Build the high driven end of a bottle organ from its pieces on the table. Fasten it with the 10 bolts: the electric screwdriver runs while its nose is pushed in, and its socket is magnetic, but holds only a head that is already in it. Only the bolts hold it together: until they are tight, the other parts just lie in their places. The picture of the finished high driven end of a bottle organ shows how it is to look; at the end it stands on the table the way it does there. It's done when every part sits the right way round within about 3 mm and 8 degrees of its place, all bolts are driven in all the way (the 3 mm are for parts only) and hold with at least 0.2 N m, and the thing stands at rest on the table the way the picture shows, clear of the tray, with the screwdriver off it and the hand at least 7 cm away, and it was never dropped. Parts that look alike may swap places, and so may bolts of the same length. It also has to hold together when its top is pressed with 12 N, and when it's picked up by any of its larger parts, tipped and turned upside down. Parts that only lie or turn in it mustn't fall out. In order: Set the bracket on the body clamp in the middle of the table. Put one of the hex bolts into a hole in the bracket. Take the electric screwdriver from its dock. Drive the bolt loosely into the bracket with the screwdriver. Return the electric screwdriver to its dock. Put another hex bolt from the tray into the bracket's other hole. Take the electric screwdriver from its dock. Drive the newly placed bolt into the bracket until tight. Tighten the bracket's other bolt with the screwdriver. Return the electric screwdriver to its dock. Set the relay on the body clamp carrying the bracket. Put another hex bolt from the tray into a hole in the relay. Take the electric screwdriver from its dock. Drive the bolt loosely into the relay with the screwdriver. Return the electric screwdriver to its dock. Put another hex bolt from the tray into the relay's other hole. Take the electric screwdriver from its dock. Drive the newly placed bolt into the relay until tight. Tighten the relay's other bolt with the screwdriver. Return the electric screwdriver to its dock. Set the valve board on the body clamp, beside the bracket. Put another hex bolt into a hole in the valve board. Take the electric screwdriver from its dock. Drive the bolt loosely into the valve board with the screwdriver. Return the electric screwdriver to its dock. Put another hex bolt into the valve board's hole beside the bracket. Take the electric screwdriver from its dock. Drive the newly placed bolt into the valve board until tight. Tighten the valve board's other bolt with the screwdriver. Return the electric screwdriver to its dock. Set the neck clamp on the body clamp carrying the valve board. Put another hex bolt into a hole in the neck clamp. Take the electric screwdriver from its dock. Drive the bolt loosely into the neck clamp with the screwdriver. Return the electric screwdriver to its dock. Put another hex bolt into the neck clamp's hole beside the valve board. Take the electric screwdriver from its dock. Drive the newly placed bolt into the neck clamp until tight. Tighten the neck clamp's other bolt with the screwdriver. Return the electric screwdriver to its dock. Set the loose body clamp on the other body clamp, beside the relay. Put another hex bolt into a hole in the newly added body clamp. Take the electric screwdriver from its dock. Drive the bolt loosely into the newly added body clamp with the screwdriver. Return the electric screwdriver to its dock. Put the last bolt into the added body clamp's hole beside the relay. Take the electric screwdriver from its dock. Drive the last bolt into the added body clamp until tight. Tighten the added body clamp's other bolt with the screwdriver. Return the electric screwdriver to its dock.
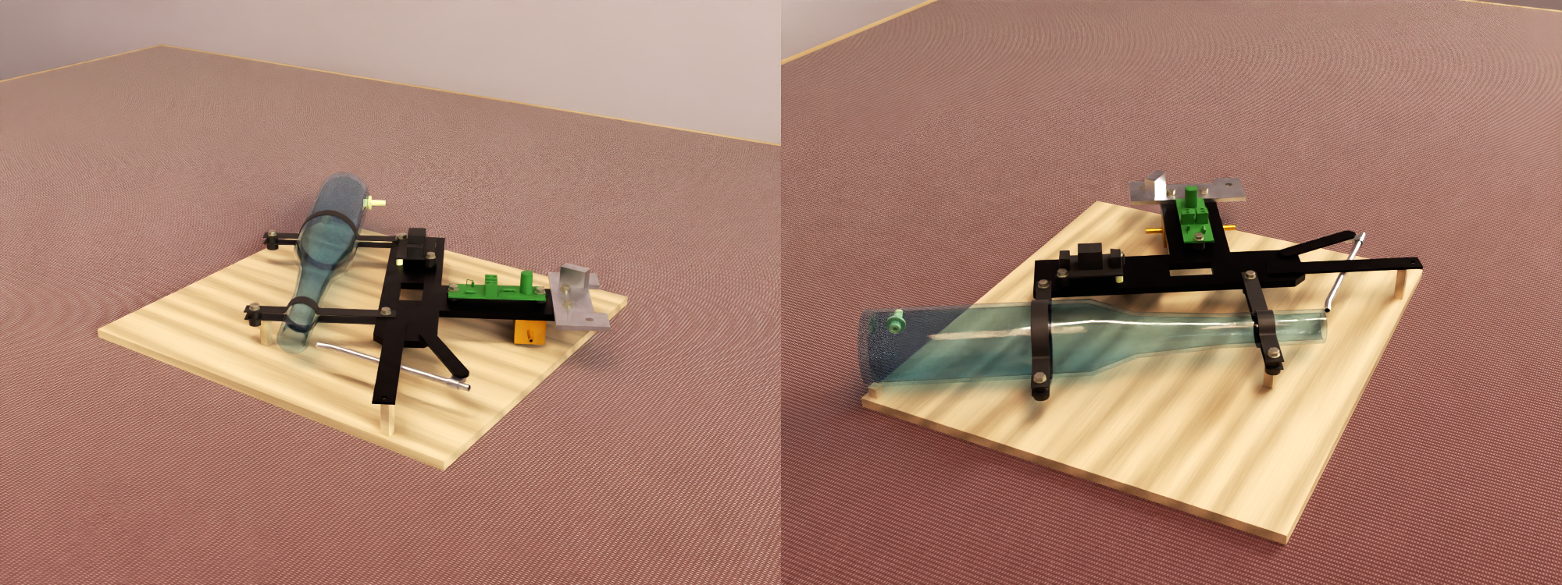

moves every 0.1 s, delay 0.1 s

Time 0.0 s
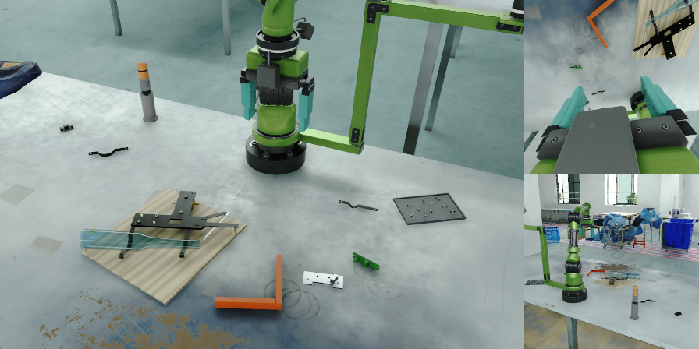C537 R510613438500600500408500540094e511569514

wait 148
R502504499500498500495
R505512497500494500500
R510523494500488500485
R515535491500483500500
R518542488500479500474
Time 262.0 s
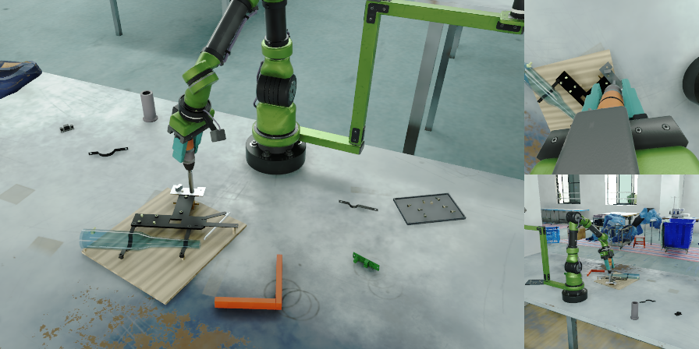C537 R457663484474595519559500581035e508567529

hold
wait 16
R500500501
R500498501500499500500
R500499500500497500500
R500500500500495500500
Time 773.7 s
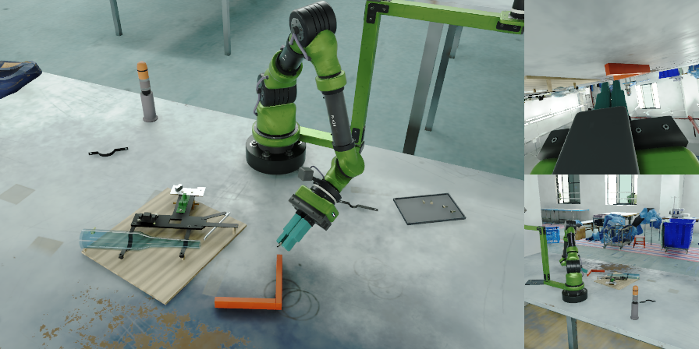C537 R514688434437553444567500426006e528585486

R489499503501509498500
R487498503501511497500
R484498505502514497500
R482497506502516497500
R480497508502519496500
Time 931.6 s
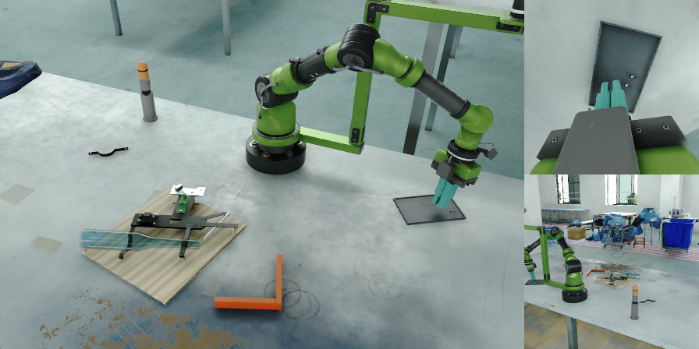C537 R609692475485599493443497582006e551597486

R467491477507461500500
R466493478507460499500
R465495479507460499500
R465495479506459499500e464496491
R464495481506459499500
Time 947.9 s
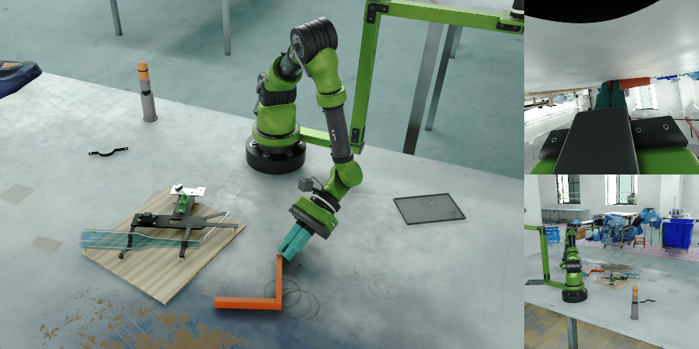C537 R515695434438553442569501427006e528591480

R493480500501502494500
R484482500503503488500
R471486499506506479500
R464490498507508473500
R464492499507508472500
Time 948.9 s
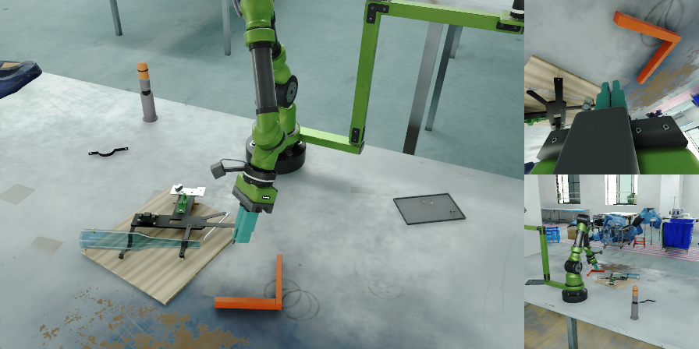C537 R490682433476591466544479413006e498573505

R463495501513513473500
R461496502515513471500
R461499501516512472500
R467503501515511477500
R474507500512508484500
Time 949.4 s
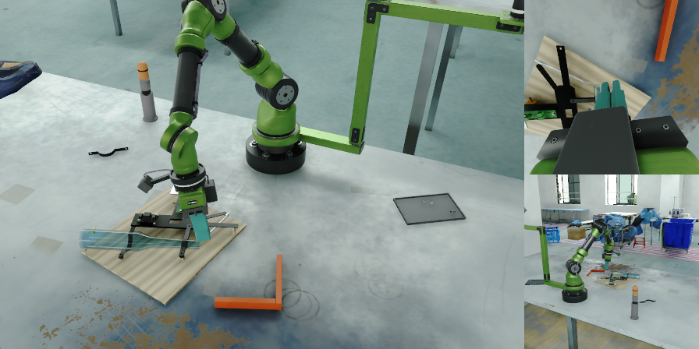C537 R471680432518598492514489402006e470586504

R483510500507505491500
R492512500503502496500
R498509500501501499500
hold
hold
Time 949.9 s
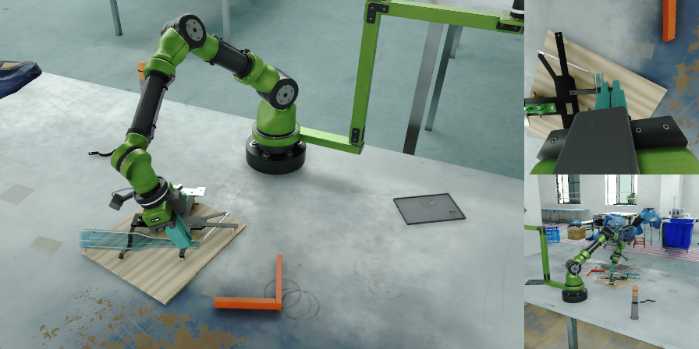C537 R463684432534594501504500400006e461596499

R500500500
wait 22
R500504499
R500508497501500499500
R500507497
hold
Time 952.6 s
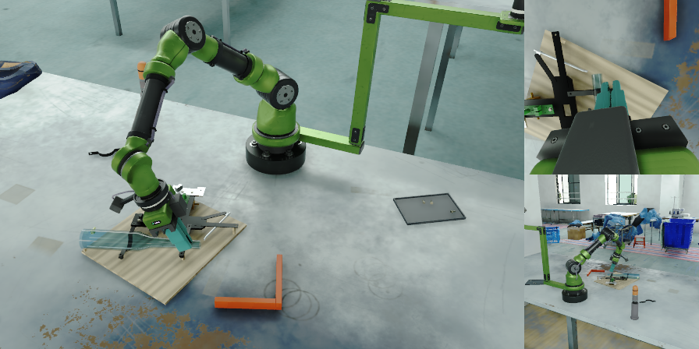C537 R463686432535594502504501400006e461598498

hold
hold
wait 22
R499500501
hold
hold
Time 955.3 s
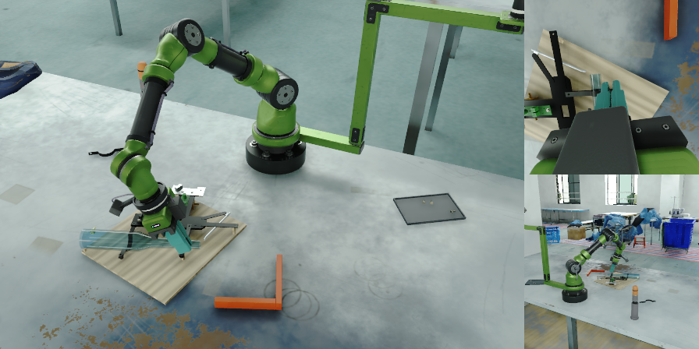C537 R463687432535594502504501400006e461598498

hold
hold
hold
hold
hold
R501500499
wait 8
R500501500
R500502500
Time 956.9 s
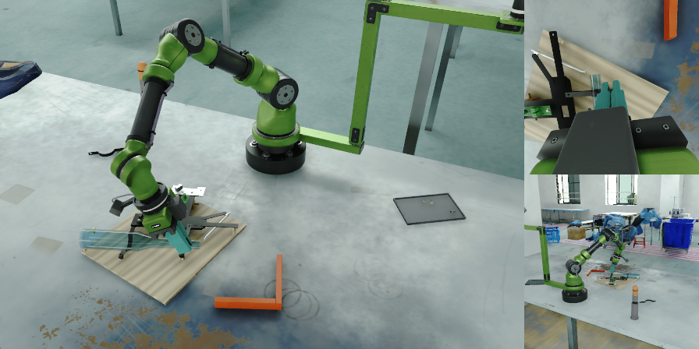C537 R463687431535594502504501400006e461598498

R500502500
R500502500
R500502500
R500502500
R500502500
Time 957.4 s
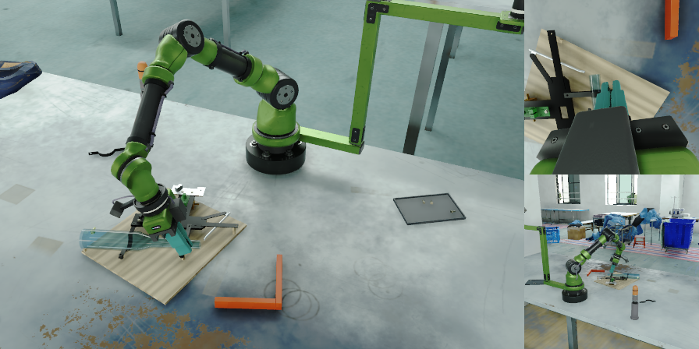C537 R463688431535594502504501400006e460599497

R500502500
R500502500
R500502500
hold
hold
hold
hold
R500501500
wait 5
Re505496497
hold
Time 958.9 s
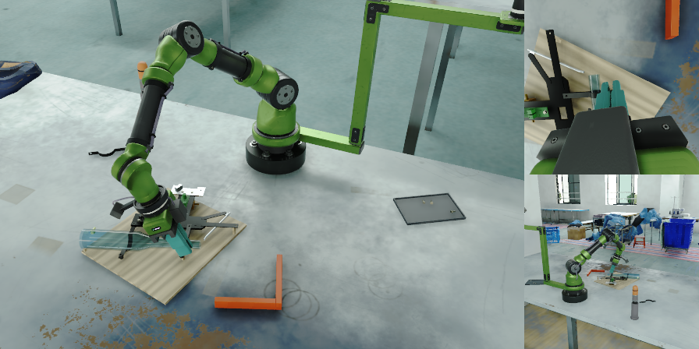C537 R463689431535594502504501400006e460599497

hold
R500502501
R499502502
hold
R499502500
hold
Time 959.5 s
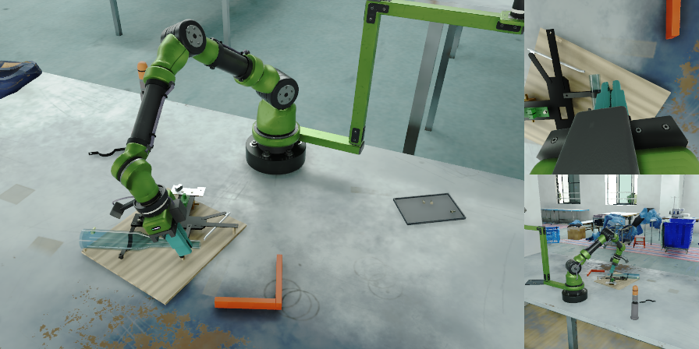C537 R463689432535594502504501400006e461598497

R499502499
hold
R500502499
hold
R501502500
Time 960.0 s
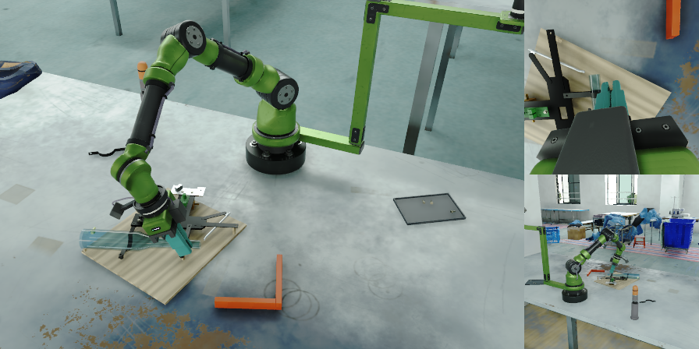C537 R463689431535594503504501400006e462598496

hold
R501502501
R500502501
hold
hold
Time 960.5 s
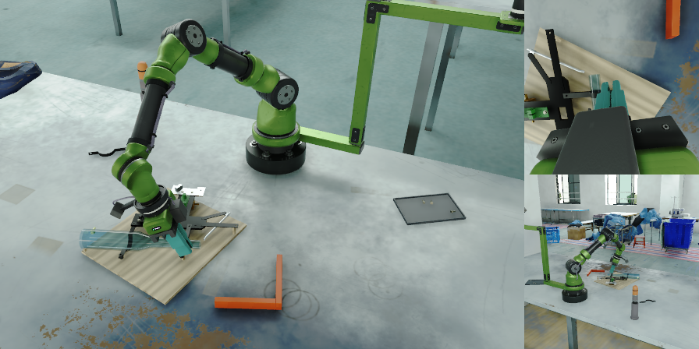C537 R463689431535594502504501400006e462598496

R500502500
hold
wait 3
Re503498498
hold
R500502500500500500515
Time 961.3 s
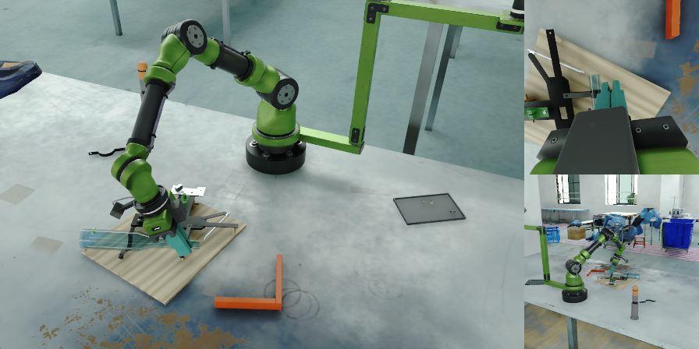C537 R463689431535594502504501400006e462598496

R500501500500500500503
hold
R500500500
hold
hold
R500500500500500500503
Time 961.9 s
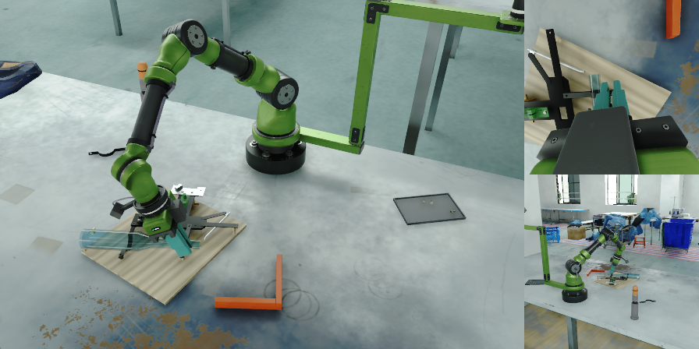C537 R463689432535594502504501400008e462598496

hold
hold
hold
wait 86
R500495500
R500486501500501500500
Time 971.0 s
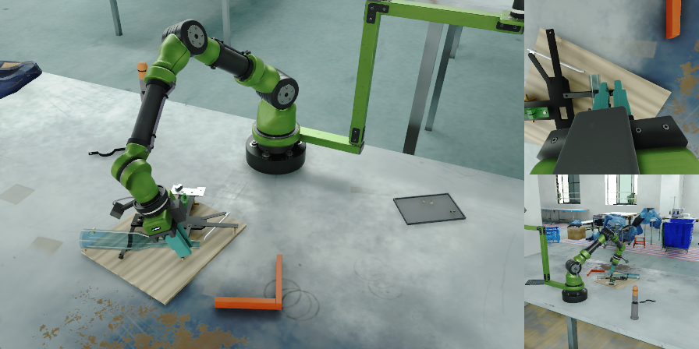C537 R463689432535594502504501400011e462598496

R498479507502504501503
R495475517504510502500
R492473527507517503506
R491472535509523504500
R490471539509526505504
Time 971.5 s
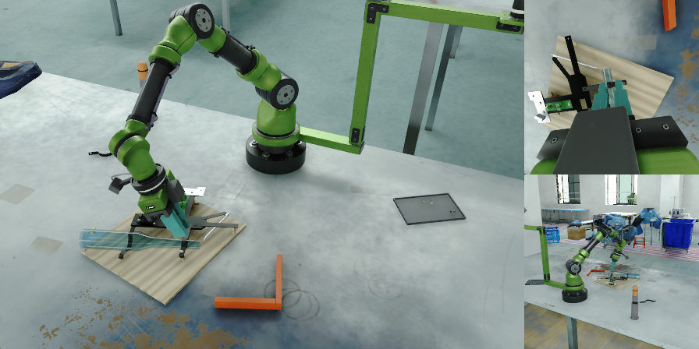C537 R461678438533595502489506401018e467589502

R489472541510527506500
R487474543510529506504
R486477547510530506500
R486478549509531506504
R487478549508531506500
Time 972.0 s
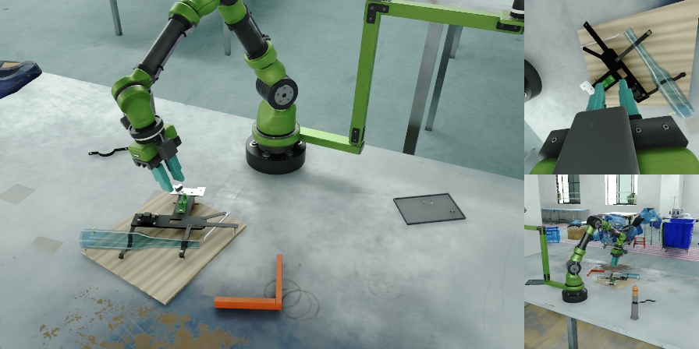C537 R454664460523597504441517422026e481575516

R487479549508532507505
R486481549508532507500
R486484549507532507504
R485486550506533508500
R485486551506533508504
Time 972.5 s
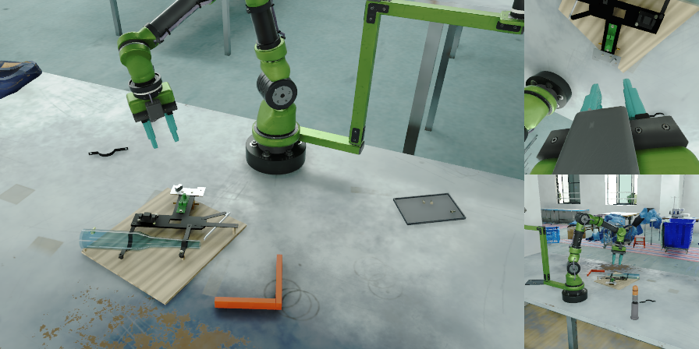C537 R447653486513599506405515471039e497568527

R485486551505533508500
R485487551504534508505
R486489551503534508500
R487490551503534508504
R487491551502534509500
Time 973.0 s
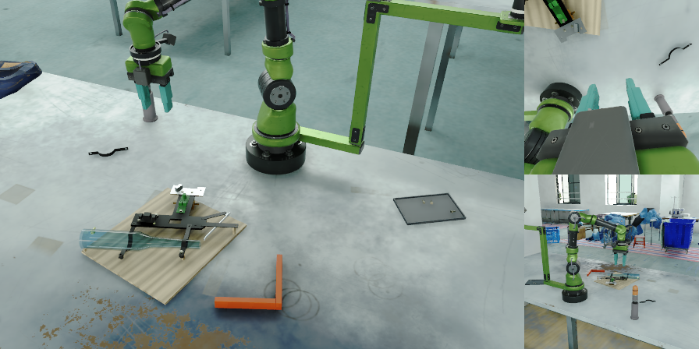C537 R439647511504600508404501528048e508567532

R486493551501534509504
R485495552500534510500e502500507
R484496552499534510504
R484497550498534510500
R484499550498534510500
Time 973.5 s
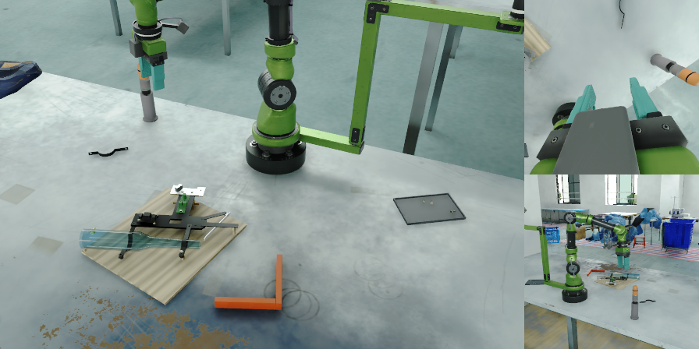C537 R430643541491599510446487583059e511567535

R484501550497534510500
R485503550496534510500
R484506551496533510500
R484510550495532511500e474503498
R485514549495531511500
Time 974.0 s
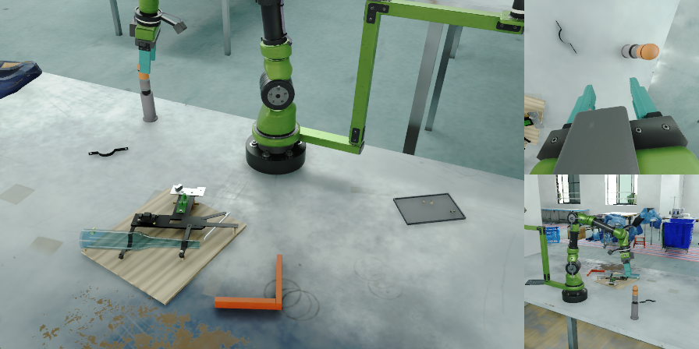C537 R421644568481597512509489599059e503567536

R485519543495528510503e464508493
R489526530497518506500
R491529514499508503496e470509494
R492529506
R492527503500500501494e475510494
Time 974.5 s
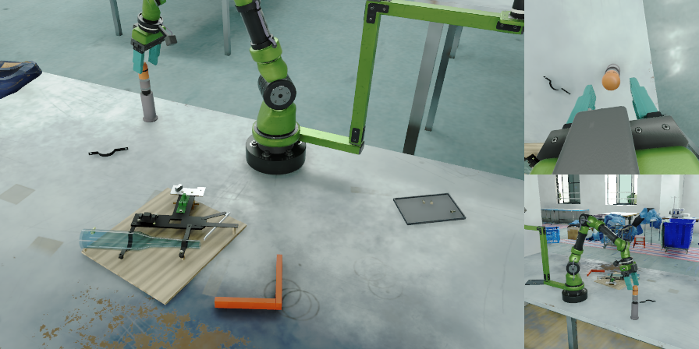C537 R414653586474595514547500589059e486571533

R493526504
R493523504500500500490e478511496
R495518503
R497512501
R499506501
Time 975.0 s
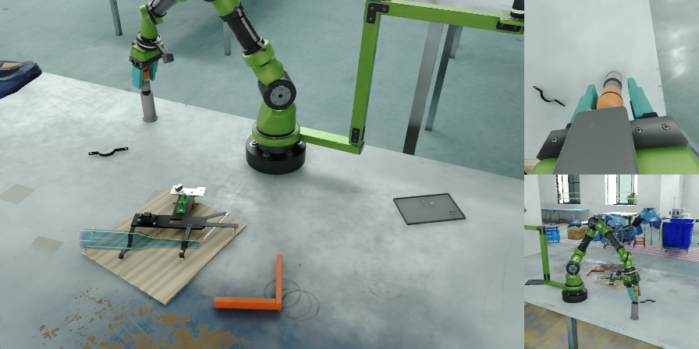C537 R410668588473595514548500588052e474577531

hold
hold
hold
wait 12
R499500500500499500500
R499499500501499500460
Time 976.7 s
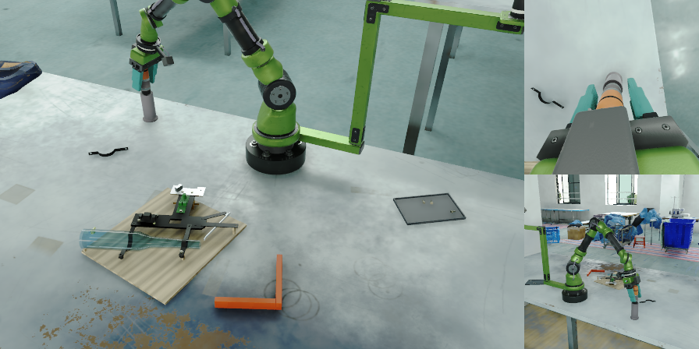C537 R410669588473595514548500588052e473577531

R499499499501499500460
R499499499500500500460
R500500500500500500460
R500500500500500500490
R500500500500500500490
R500500500500500500490
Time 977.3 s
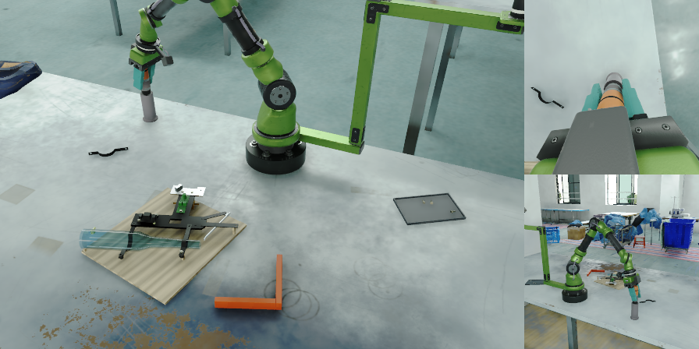C537 R410669588473595515547500588035e473577531

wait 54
R500498500
R500489500
R501478500
R501468499
R501463499
R500461499
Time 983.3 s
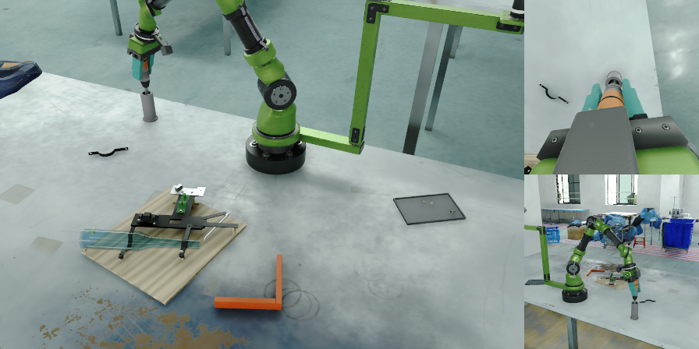C537 R410661588473595515547500588035e477575530

R499463498
R500467495500499500500e512495497
R502473488500498500500
R507483473500496500500
R511492458500495500500
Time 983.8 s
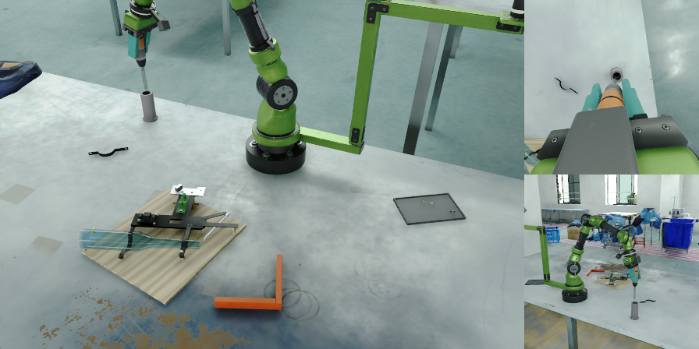C537 R411642584473595514545499589035e485571529

R514496451500494499500
R515497450499494499500
R515498450499494499500
R514499449499493499500
R514501448499493499500
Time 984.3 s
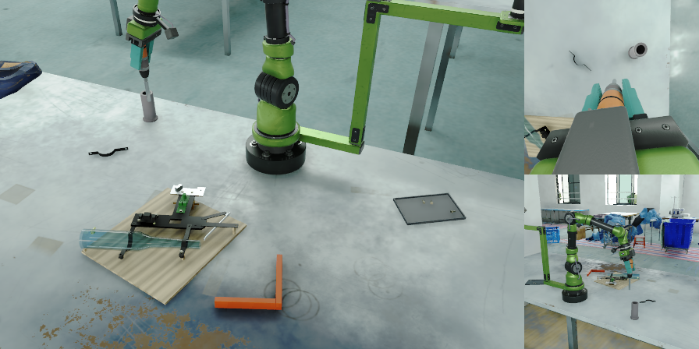C537 R419640558472595511535499594035e508567538

R514503448500494500500
R514504449500494500500
R513503451499494499500
R514503452499494499500
R515503452500493500500
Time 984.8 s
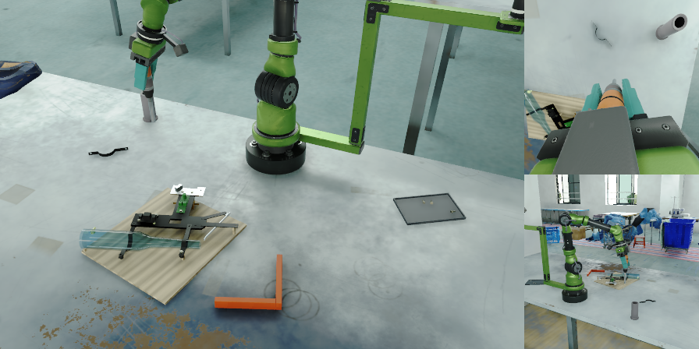C537 R427642531472596508524499597035e516568546

R515503451500493500500
R514503450499494499500
R513502450499494499500
R512502451499494500500
R513502451500493500500
